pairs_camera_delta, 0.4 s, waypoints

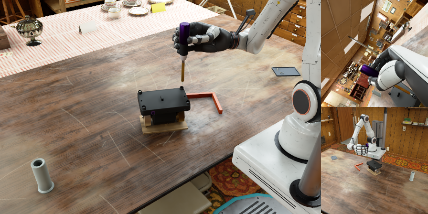R 86 -234 1060, -63 34 -70, -77 -40 50, 28, tips 22 44 176, 30 93 177, 6 92 177, -18 90 173, -39 92 155. Camera 766, 0 -80 -60

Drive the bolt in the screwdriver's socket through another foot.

position x=-1 y=+8 z=+5 rotation rx=-0.9 ry=-0.4 rz=+0.6 grip=-15 thumb thumb_x=+2 thumb_y=+31 thumb_z=-10 index index_x=-1 index_y=-18 index_z=-5 middle middle_x=+1 middle_y=-10 middle_z=-4 ring ring_x=+0 ring_y=-5 ring_z=-2 little little_x=+0 little_y=+0 little_z=+0
